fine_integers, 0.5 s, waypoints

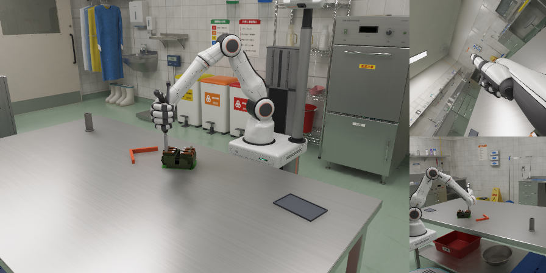R 618 -12 258, 4 100 9, 100 -5 7, 0, tips 94 135 113, 32 66 101, 7 66 99, -17 62 94, -41 64 92. Base. Camera 1530 901 598, -71 -62 -33, -65 76 -1
61759,-1214,25763,-11413,-11759,-13325,0,9390,13467,11338,3152,6607,10096,726,6566,9916,-1706,6210,9368,-4086,6408,9190,0,0,0

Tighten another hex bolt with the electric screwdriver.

59279,1383,28333,-10650,-12251,-12421,26,9174,13589,11344,3190,6727,9855,741,6665,9539,-1717,6315,9118,-4092,6441,9119,3,16,0
